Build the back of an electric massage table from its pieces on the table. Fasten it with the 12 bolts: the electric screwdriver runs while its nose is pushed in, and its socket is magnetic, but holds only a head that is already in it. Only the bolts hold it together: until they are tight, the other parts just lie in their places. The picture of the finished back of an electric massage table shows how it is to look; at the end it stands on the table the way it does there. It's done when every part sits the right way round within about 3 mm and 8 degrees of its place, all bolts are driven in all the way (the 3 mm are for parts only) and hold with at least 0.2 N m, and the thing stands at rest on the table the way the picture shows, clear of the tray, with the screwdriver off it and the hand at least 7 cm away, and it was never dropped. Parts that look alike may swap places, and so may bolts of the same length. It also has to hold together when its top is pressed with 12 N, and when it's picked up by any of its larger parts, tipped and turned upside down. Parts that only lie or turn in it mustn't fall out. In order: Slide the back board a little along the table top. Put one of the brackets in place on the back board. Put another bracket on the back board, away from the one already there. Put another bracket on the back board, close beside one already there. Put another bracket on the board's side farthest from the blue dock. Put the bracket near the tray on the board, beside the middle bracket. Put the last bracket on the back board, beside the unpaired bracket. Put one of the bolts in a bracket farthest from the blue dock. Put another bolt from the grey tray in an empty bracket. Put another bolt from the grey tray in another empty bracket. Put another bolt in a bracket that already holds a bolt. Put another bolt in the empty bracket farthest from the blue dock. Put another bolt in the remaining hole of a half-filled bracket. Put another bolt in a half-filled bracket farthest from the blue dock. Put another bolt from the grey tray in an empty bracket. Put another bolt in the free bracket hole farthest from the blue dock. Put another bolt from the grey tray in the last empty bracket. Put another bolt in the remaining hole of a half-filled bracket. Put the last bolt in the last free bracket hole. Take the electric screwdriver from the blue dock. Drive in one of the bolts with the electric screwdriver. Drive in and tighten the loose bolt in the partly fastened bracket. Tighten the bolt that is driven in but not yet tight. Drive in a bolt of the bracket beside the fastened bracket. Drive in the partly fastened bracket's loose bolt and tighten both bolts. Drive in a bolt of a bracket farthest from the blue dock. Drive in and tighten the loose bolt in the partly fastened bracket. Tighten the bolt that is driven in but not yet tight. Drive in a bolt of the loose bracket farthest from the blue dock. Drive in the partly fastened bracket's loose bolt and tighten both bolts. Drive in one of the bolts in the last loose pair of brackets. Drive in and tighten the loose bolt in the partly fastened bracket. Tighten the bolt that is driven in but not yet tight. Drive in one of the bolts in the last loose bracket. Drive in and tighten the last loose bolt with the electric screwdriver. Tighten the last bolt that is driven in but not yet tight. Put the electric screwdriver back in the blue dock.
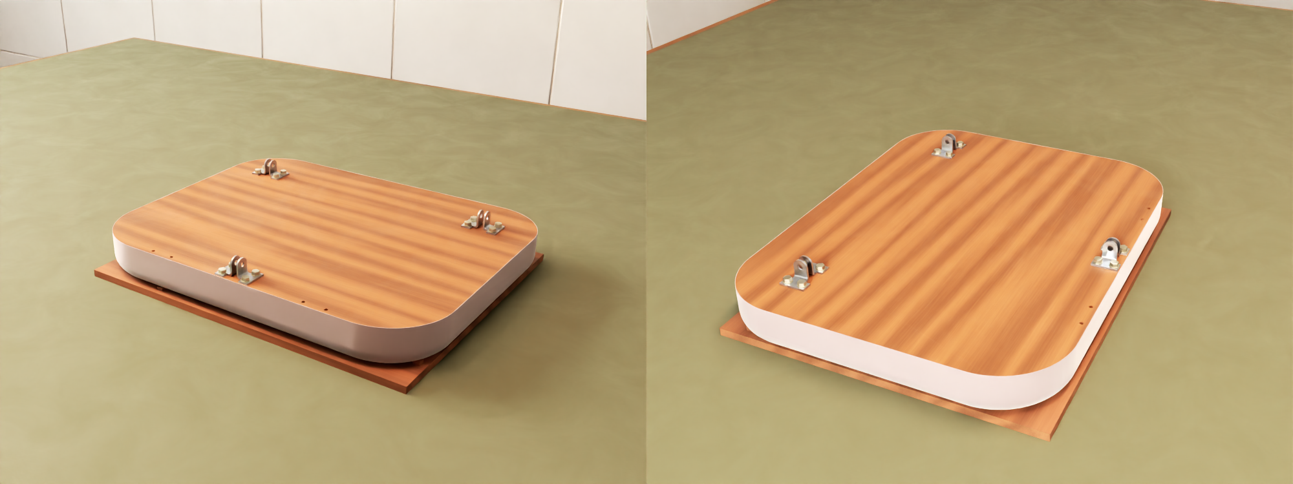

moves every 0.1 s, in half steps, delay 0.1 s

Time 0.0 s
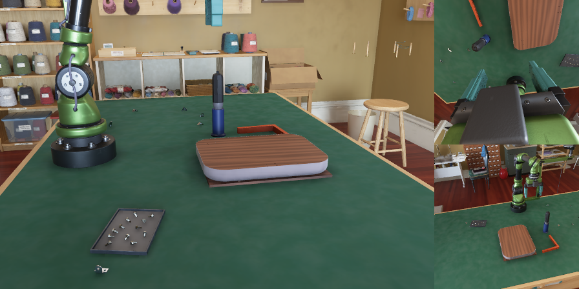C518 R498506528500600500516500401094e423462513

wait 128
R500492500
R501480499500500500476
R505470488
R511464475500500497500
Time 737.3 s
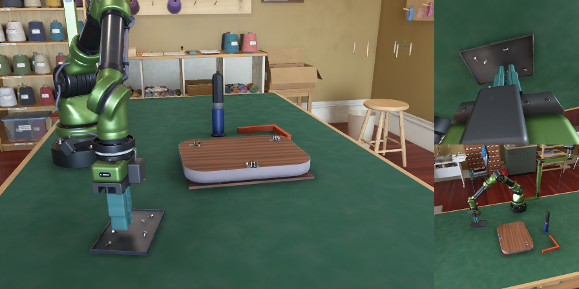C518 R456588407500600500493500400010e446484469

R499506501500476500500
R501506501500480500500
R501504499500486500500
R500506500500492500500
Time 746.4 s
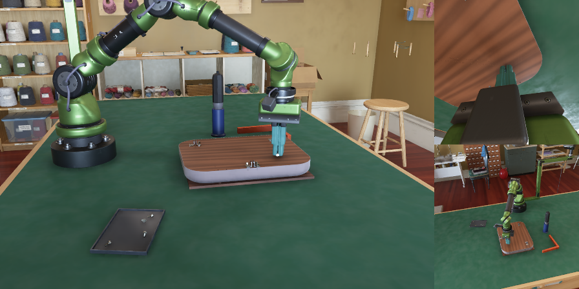C518 R536581478500600500597500474002e469492499

R501506499
hold
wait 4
R500500500500500500514
R500500500500500500512
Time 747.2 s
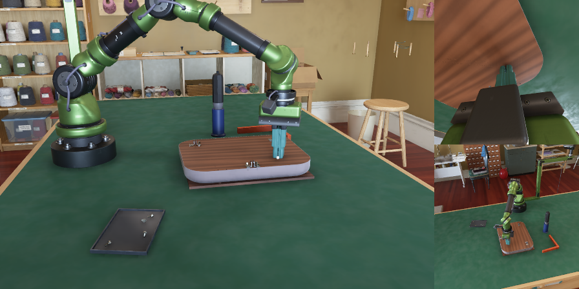C518 R537582478500600500597500474002e469492499

hold
hold
hold
hold
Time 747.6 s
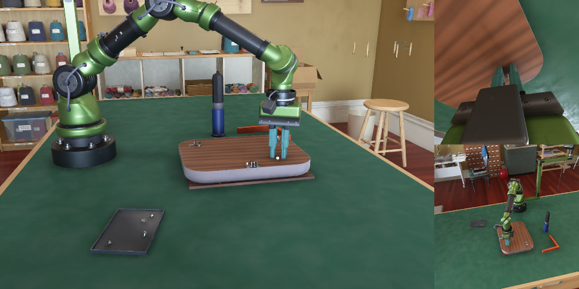C518 R537582478500600500597500474014e469492499

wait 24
R500500500501500499500
R500494500508500497500
R499490499519500493500
R499488499532500491500
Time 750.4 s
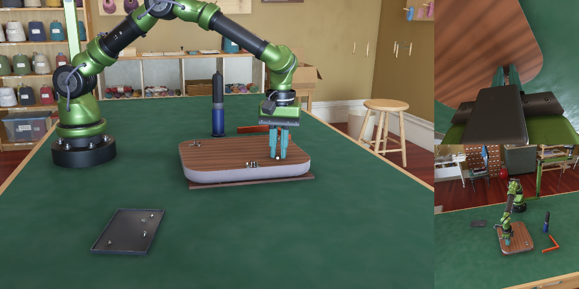C518 R537581478501600504597500474014e468491496

R499490499545500489500
R498492496555500487500
R500490494560500484500
R500490494564500482500
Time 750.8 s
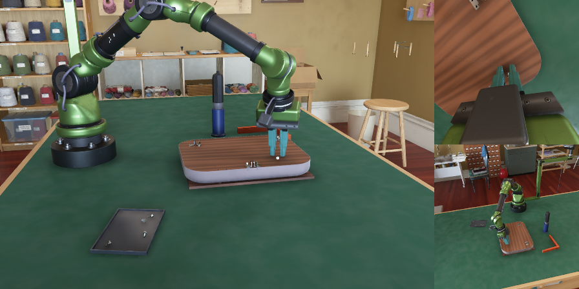C518 R536579477510592538596500474014e464494480

R500490494564500482500
R500494494560500484500
R500496494553500486500
R498500493546500488500
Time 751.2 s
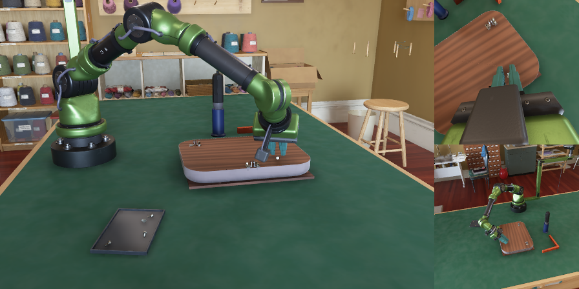C518 R536577476520564574597500474014e462508464

R497502494539500489500
R498504496532500491500
R500506497525500493500
R499508499514500496500
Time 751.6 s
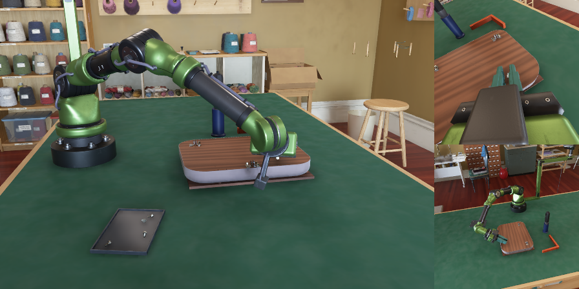C518 R536577475524540588597500474014e461520457

R500508500507500498500
hold
hold
hold
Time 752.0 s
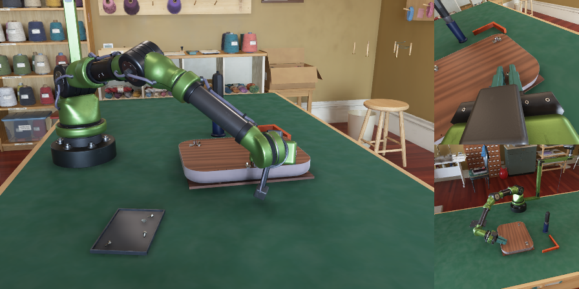C518 R536579475524535590597500474014e461522456

hold
hold
hold
hold
R499500499
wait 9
R499500501500500500496
hold
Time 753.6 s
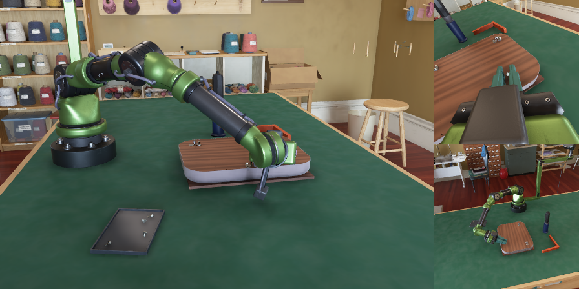C518 R536579475524536590597500474014e461522456

hold
hold
R500500500500500500497
hold
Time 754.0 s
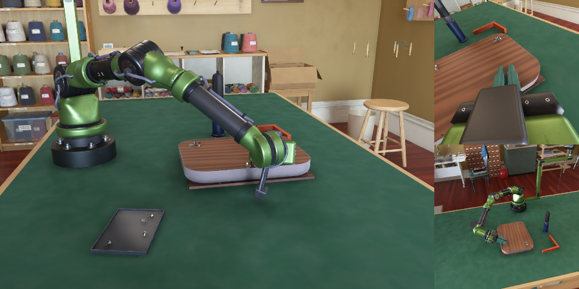C518 R536579475524536590597500474006e461522456

R500500500500500500497
hold
hold
R500500500500500500505
hold
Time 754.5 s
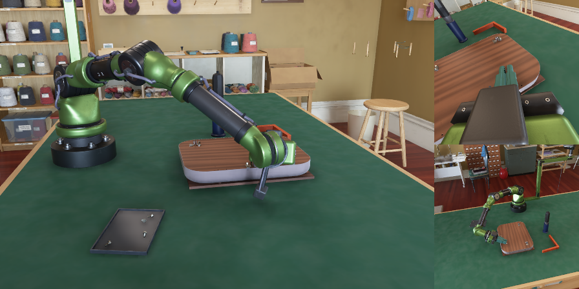C518 R536579475524536590597500474005e461522456

hold
hold
hold
hold
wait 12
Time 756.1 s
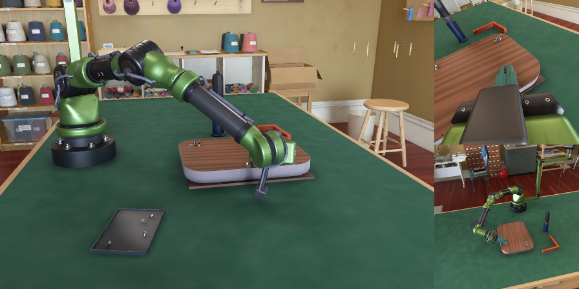C518 R536579475524536590597500474005e461522456

hold
hold
hold
hold
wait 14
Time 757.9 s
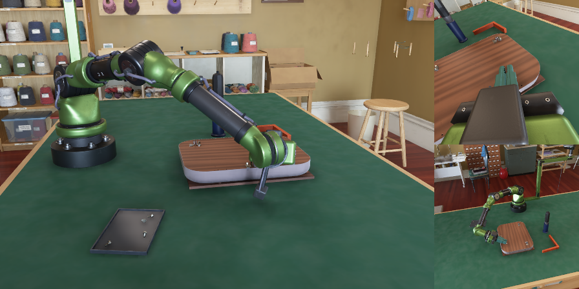C518 R536579475524536590597500474005e461522456

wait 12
R500498500
R500490500
R499482501497498500500
R499472507489492503500
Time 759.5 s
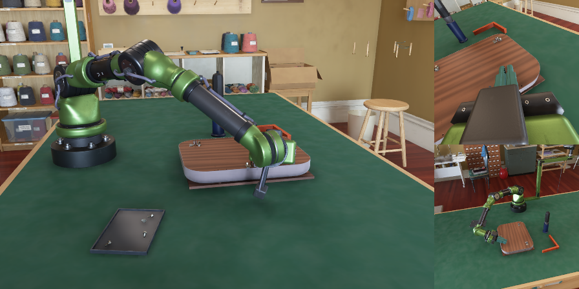C518 R536577475524536590597500474005e461520456

R501466517479482505500
R503464532466470505500
R503468548456460504500
R502474558450456501500
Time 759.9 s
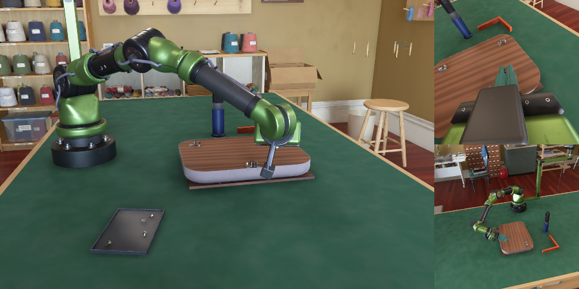C518 R536570480508553584600499490005e466512465

R500482562448454498500
R499488564447454493500
R498496565447454487500e512442591
R495502568448454483500
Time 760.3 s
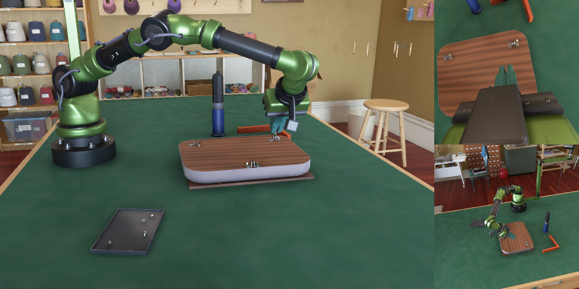C518 R536567493486581556597499524005e470501483

R495504568451454480500
R496508561455456478500
R497512554460458475500
R497516545466462475500
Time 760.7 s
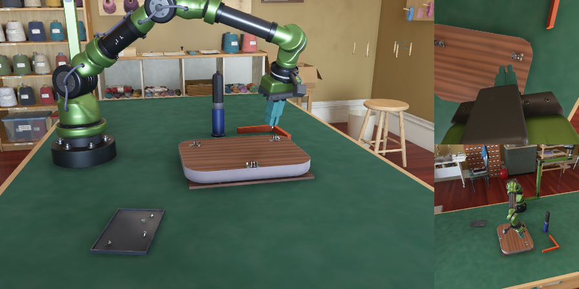C518 R535568507487597519583500555005e467489500

R496518537470468476500
R497522527476474479500
R497524519484478482500
R498524511491486489500
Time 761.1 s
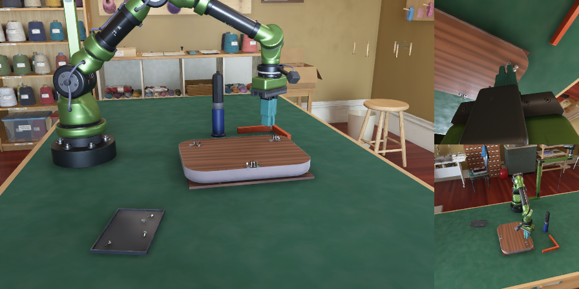C518 R534573514502600498568500573005e462483507

R500522506495492493500
R501512501
hold
hold
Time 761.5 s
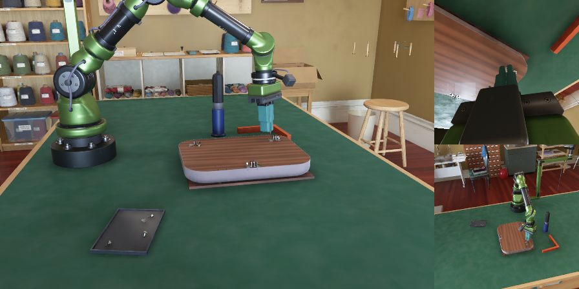C518 R534576515507600495564500577005e462483508

R500500500
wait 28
R500502500
R500506500
R500510500
R500510500
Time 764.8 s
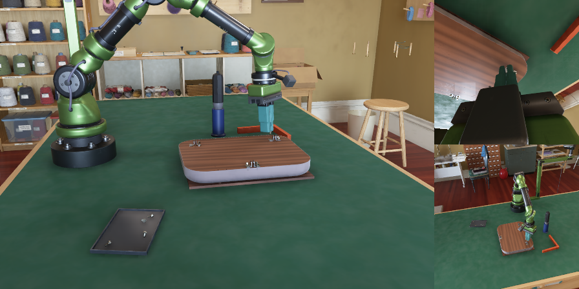C518 R534577515507600495564500577005e462483508

R499510499
R499508499
R500508500
R500506500
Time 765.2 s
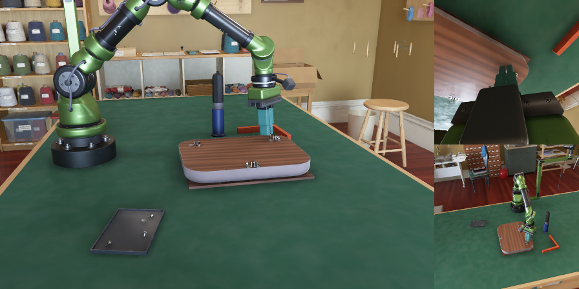C518 R534579515507600495564500576005e463484508

R500504500
hold
R500502500
R500504500
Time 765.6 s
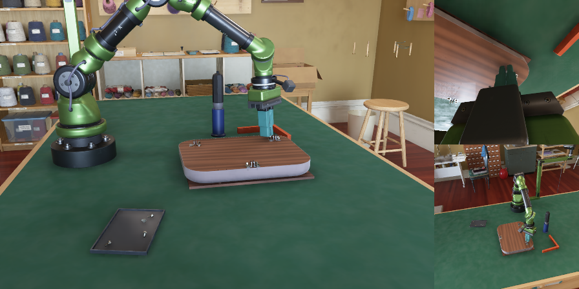C518 R534580515507600495564500577005e463484508

R500506500
hold
R500506500
hold
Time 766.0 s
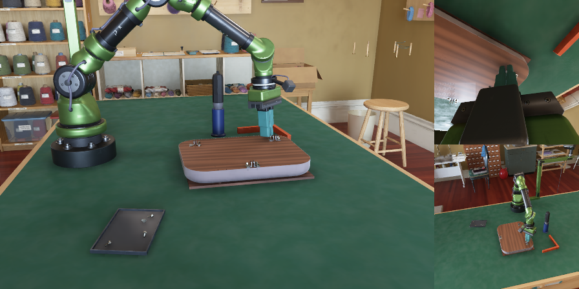C518 R534580515507600495564500576005e463484508

hold
hold
hold
R500506500500500500500
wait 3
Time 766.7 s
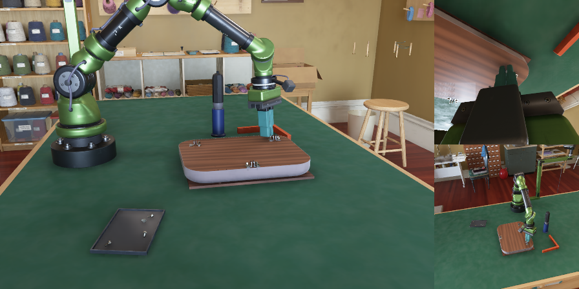C518 R534580515507600494565500576005e463484508

hold
hold
R501506501
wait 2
R500506503
R499506504
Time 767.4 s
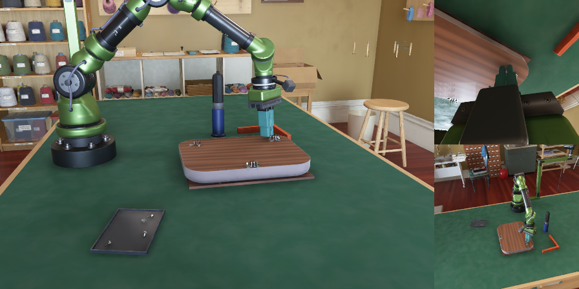C518 R534580515507600494565500576005e463484508

R496506502
R496504499
R497504497
R501502499
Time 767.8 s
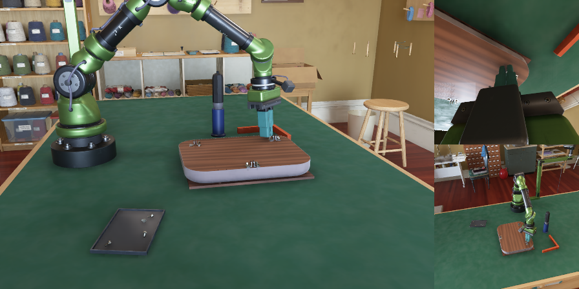C518 R534580515507600495564500576005e463484508

R503500500
R503500503
R499500504
R497498503
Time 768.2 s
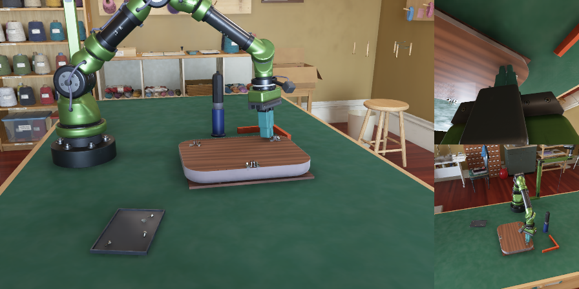C518 R534581516507600495564500576005e464484508

R497498497
hold
R503500497
hold
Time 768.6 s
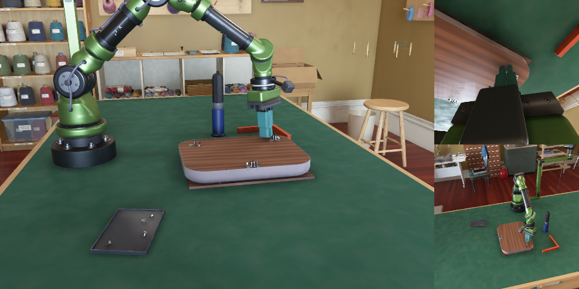C518 R534580515507600495564500576005e463484508

hold
hold
R499500501
hold
hold
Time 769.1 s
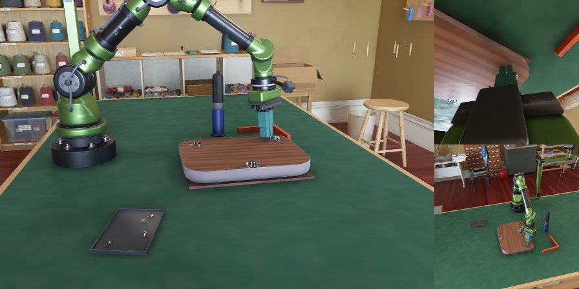C518 R534580516507600495564500576005e463484508

hold
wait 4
R501502499
hold
R499502499
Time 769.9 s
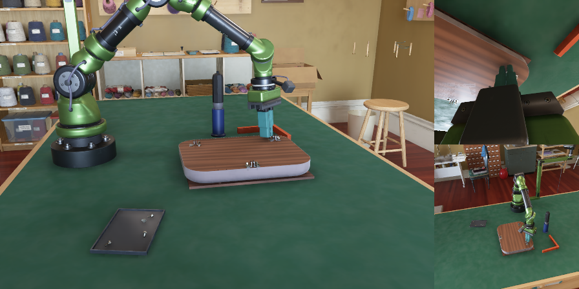C518 R534581515507600495564500576005e464484508

R500502500
R501504501
hold
R499504501
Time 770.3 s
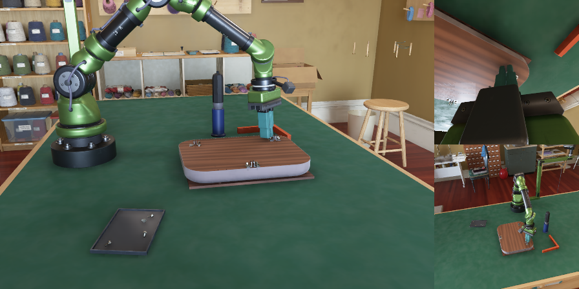C518 R534581515507600495564500576005e464484508

hold
hold
hold
hold
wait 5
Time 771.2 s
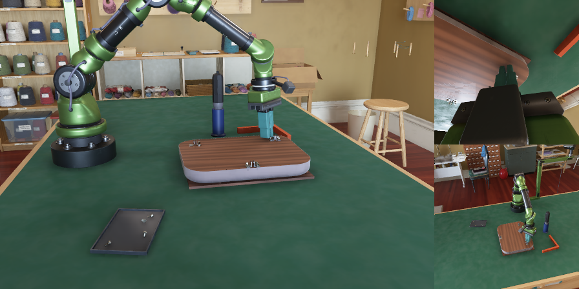C518 R534581516507600494564500576005e464484508

R497506500
R496506499
R499506499
R501504499
R503504500
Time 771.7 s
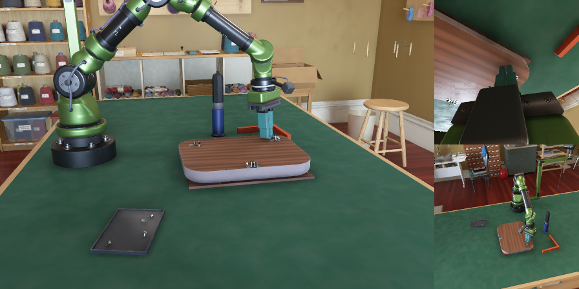C518 R534581516507600495565500576005e464484508

R503504503
R501504501
hold
R500504500
R501504499
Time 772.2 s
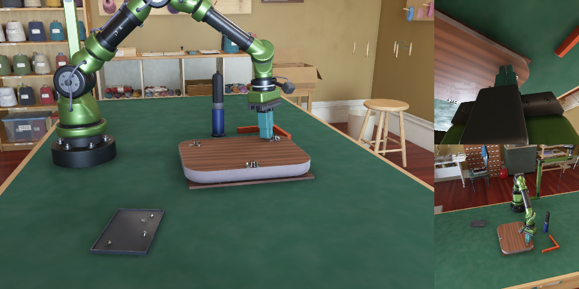C518 R534581516507600494565500576005e464484508

R503504500
hold
hold
R501504499
hold
